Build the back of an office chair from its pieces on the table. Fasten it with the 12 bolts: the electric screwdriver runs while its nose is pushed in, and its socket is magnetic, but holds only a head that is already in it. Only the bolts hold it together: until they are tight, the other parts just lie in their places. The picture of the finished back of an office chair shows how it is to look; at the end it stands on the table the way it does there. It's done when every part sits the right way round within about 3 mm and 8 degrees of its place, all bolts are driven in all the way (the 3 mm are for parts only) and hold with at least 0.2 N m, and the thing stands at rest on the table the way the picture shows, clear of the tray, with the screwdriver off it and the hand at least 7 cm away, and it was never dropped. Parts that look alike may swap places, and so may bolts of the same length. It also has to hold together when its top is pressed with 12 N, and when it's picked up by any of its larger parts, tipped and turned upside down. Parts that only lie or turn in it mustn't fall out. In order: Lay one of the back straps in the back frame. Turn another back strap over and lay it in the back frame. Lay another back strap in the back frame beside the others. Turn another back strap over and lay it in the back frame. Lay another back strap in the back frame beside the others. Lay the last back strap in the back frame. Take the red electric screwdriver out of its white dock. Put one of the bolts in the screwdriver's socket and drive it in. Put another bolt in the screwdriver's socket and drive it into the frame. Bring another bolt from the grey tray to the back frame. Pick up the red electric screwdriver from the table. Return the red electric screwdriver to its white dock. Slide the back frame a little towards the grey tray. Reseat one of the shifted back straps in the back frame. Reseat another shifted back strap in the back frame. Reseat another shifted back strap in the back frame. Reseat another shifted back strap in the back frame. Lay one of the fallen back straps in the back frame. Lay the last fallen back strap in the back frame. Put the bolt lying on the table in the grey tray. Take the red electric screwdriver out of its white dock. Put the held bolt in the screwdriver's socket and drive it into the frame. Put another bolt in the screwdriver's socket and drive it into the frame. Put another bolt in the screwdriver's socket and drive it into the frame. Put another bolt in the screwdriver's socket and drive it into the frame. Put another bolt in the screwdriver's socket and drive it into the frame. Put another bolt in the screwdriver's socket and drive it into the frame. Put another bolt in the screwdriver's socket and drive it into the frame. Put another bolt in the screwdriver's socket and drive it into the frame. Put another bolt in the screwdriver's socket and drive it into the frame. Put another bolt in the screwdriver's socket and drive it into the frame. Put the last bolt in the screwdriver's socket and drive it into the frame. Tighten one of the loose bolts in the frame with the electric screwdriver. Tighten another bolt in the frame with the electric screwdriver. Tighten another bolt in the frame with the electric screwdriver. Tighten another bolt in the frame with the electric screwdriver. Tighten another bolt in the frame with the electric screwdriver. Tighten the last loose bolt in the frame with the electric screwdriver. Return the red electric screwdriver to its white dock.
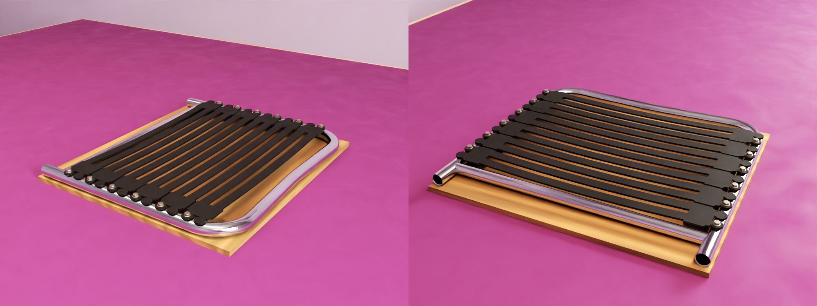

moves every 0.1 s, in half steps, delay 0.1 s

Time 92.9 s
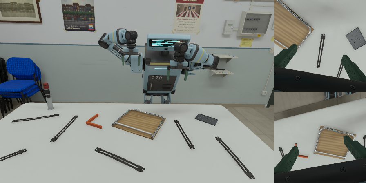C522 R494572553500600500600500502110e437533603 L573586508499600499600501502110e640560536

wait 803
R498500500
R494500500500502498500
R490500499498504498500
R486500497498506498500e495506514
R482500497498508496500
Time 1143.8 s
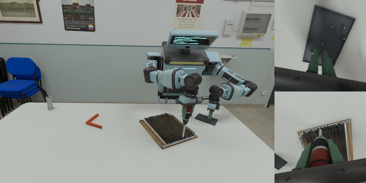C522 R577620444500600501409500460037e529576503 L644659505500600499557500582009e717607530

L495522508
L496520504
L498514502
L500508502
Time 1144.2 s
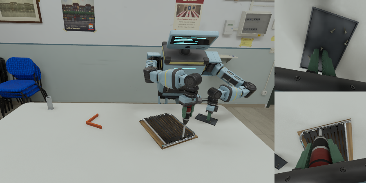C522 R577619444500600501409500460037e529576503 L643664506500600499557500582009e716610531

hold
hold
hold
L500502500
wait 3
L500500500500500500497
hold
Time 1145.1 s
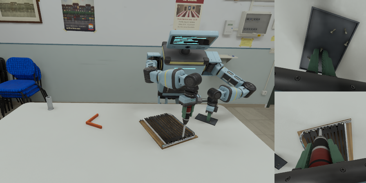C522 R577619444500600501409500460037e529576503 L643664506500600499557501582009e716610531

L500500500500500500497
hold
L500502500
L500502500500500500505
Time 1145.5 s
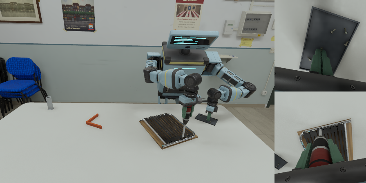C522 R577619444500600501409500460037e529576503 L643664506500600499557500582002e716610531

hold
hold
hold
hold
hold
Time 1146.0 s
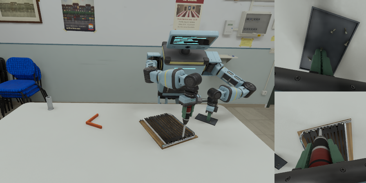C522 R577619444500600501409500460037e529576503 L643664506500600499557500582002e716610531

hold
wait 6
Le498514506
hold
hold
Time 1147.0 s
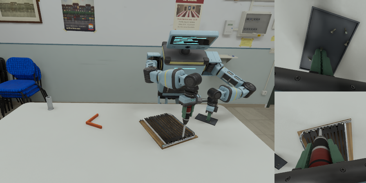C522 R577619444500600501409500460037e529576503 L643664506500600499557500582002e716611531

hold
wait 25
R500500498
R498502496
R496504496
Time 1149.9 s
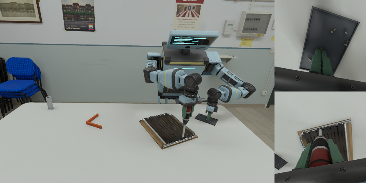C522 R577620444500600501409500460037e529576503 L643664506500600499557500582002e716612531

R496506496
R498506498
R500504500
hold
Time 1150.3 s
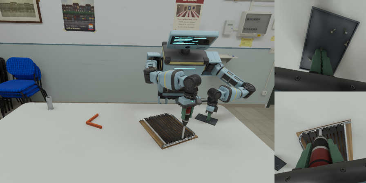C522 R576621443500600501409500460037e529577503 L643664506500600499557500582002e716612531

hold
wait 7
R498498502
hold
R498496502
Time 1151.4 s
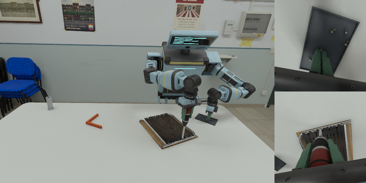C522 R576621443500600501409500459037e529577503 L643664506500600499557500582002e716612531

hold
R500498498
hold
hold
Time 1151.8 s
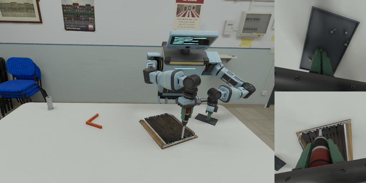C522 R576621443500600501409500460037e529577503 L643664506500600499557500582002e716612531

hold
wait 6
R504500502
R506500502
R504502502
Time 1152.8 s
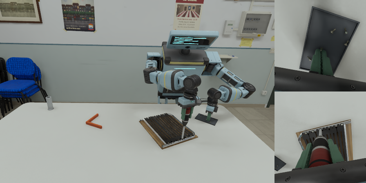C522 R576622443500600501409500460037e529577503 L643664506500600499557500582002e716612531

R502502502
R500502502
R500500500
R500500500
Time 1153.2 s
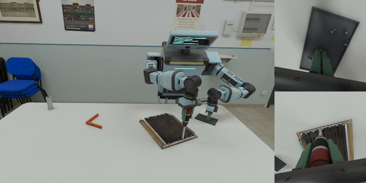C522 R577623443500600501409500459037e529577503 L643664506500600499557500582002e716612531

R500500502
R500500502
hold
hold
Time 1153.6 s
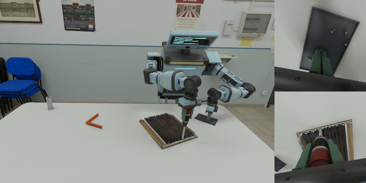C522 R577623444500600501409500460037e529577503 L643664506500600499557501582002e716612531

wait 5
R500502500
R500508500
R500510500
hold
hold
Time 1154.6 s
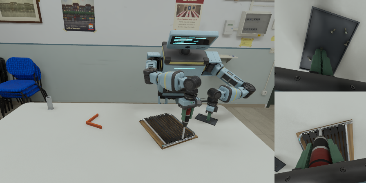C522 R577623444500600501409500459037e529578503 L643664506500600499557501582002e716612531

hold
hold
hold
hold
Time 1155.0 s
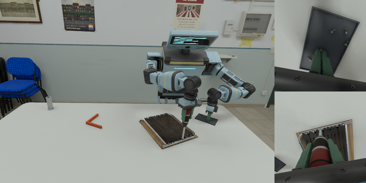C522 R577623444500600501409500459037e529578503 L643664506500600499557501582002e716612531

R500506498
hold
hold
R500506500
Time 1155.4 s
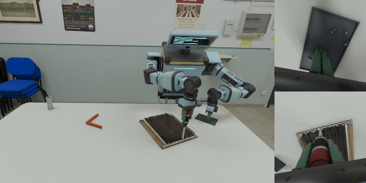C522 R577623443500600501409500459037e529578503 L643664506500600499557501582002e716612531

hold
hold
R500500500
R500498500
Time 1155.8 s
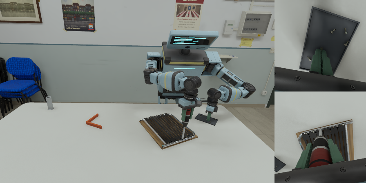C522 R577624444500600501409500459037e529578503 L643664506500600499557501582002e716612531

hold
hold
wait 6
R500504498
R498508498
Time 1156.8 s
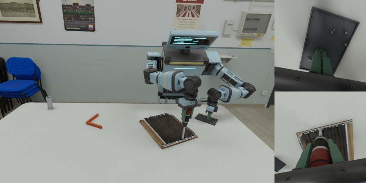C522 R577623444500600501409500460037e529578503 L643664506500600499557501582002e716612531

R500510500
hold
hold
hold
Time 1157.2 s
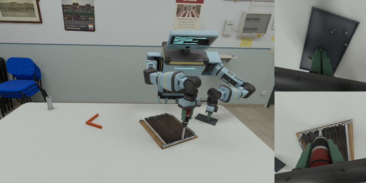C522 R577624443500600501409500460037e529578503 L643664506500600499557501582002e716612532

hold
hold
hold
hold
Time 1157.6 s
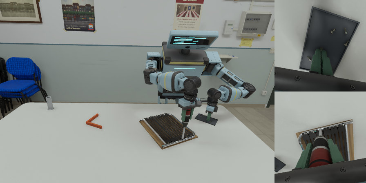C522 R577624443500600501409500459037e529578503 L643664506500600499557501582002e716612531

R500502498
R500498498
R500496498
hold
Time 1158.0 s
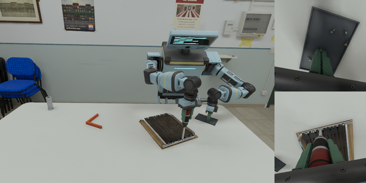C522 R577623443500600501409501460037e529578503 L643664506500600499557501582002e716612532

hold
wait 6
R500500500
hold
R500498502498498500500
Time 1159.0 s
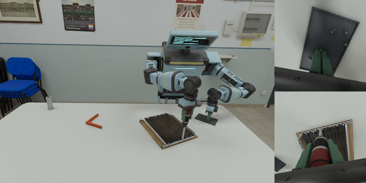C522 R577623443500600501409500459037e529578503 L643664506500600499557500582002e716612531

R500498500498494500500
R500498500500494500500
R502496500500496500500
R502492500
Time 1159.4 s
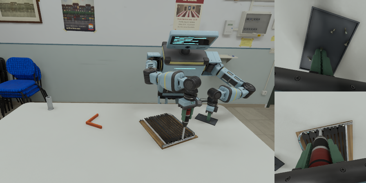C522 R577623444500600501410500456037e529578503 L643664506500600499557500582002e716612531

R502486500500498500500
R500484500
hold
hold
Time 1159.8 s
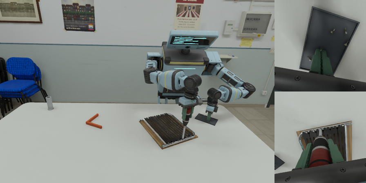C522 R577622443500600501411500455037e529577503 L643664506500600499557501582002e716612531

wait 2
L500500500500500500490
R500496500 L500496500
R500492500 L496490500500498502500
R500490500 L482484495497490510500
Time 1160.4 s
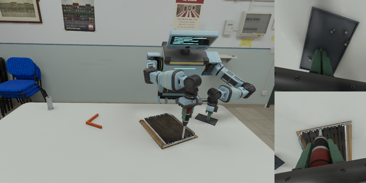C522 R577621443500600501410500455037e529577503 L643664506500600499557500582002e716612531

R500490502 L463478493496478520500
R503490512500496498500 L443476489497462534500
R504490524501488492500 L424476482498448548500
R507488544503476486500e452504508 L408478479503440558500
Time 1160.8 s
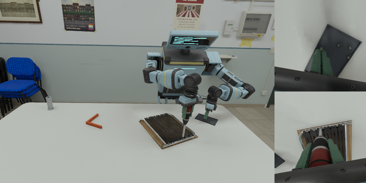C522 R577620445501600501412502453037e528576503 L633659504481598495536512592002e716613532

R509486563504466480500 L396480478507438566500
R507482586502458472500 L402482478513444563500
R506476602501452466500 L418482480515454557500
R507474608499448464500 L439486487513466543500
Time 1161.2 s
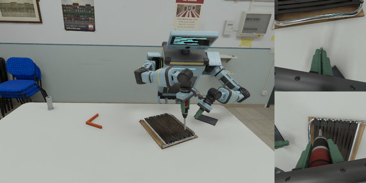C522 R579617461518598505430516431037e514579506 L613655499443581485487510599002e713624538

R508476606495448462500 L459490491510478529500
R510480596493454464500 L477494494505490516500
R513486585491460469500
R515498565492470477500
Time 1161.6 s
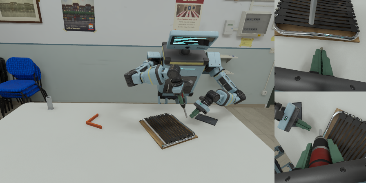C522 R581612483541591511465527410037e497587514 L605653497431570481473500596002e710631542

R515508543495480484500
R514512523499490490500
R509512509
R504506504
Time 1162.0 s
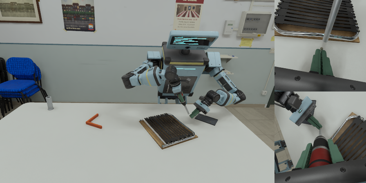C522 R584614491549586514479527406037e493592518 L605653497431570481473500596002e710631542

R502502502
hold
hold
hold
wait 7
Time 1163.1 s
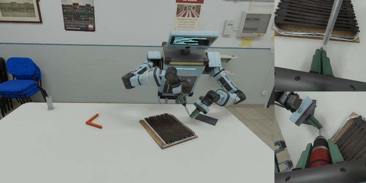C522 R584615491549586514479527406037e493593518 L605653497431570481473500596002e710631542

R502500500
R506506498
R508512497
R506512500
R504508502 L500498502
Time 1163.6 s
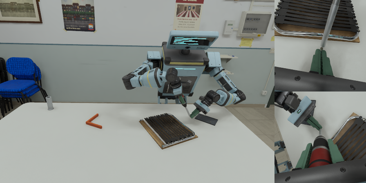C522 R586617491549586514479527406037e494593518 L605653497431570481473500596002e710631542

R502504502
R500502502504510502500
R500502500521540506500e498490502
R502500500537566511500
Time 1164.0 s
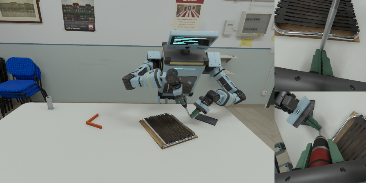C522 R586618491549586514472530409037e494594518 L605653497432571481473500596002e710631542

R502500498545576510500
R502502500545578510500 L500500500
R502500498545580512500
R502500498545580512500
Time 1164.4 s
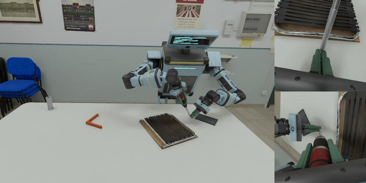C522 R585619491549586514427549453037e493592518 L605653497432570481473500596002e710630542

R500502498543578513500
R500502498543578511500e494488500
R498502498543578511500
R498500498533558509500
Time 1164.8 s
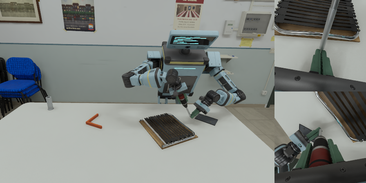C522 R585619490549586514413546520037e493590518 L605653497432571481473500596002e710630542

R502498498500500500500
R504500498469446490500
R504500500457424487500
R502500500455422488500
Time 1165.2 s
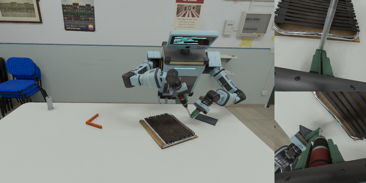C522 R585619490549586515413548508037e493590518 L605653497432571481473500596002e710630542

R500500502455422488500
R500500502455422488500
R502500504455422490500e502502500
R502502506455422490500
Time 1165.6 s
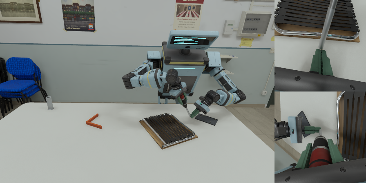C522 R586619490549586514433547443037e494592518 L605653497432571481473500596002e710630542

R502500506455422488500
R502502506467440491500
R502500502502500500500
R502500500533554509500
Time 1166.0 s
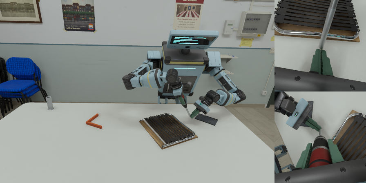C522 R586618491549586513471531409037e494594518 L605653497432571481473500596002e710630542

R504500498543576513500
R502500496545580512500
R500502496545582510500
R498504496545582510500e492488501
